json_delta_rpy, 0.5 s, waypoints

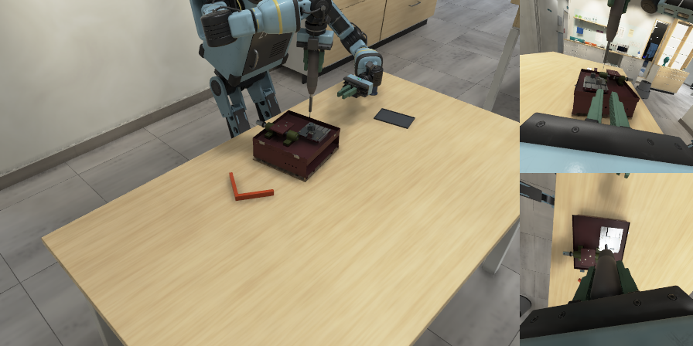R 472 -210 1112, 1 0 -100, 87 49 1, 36. L 462 0 924, -1 -100 -4, -100 1 1, 13. Base. Camera 1332 -1324 1768, -55 55 -62, 71 70 0

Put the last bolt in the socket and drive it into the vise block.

{"right": {"position": {"x": 0.2, "y": -0.5, "z": -6.9}, "rotation": {"roll": -0.2, "pitch": 0.1, "yaw": 0.0}, "grip": 0.00}, "left": {"position": {"x": -0.2, "y": -0.1, "z": -0.2}, "rotation": {"roll": -0.2, "pitch": 0.0, "yaw": -0.1}}, "base": {"forward": -0.1, "left": 0.1, "turn_left": 0.0}}
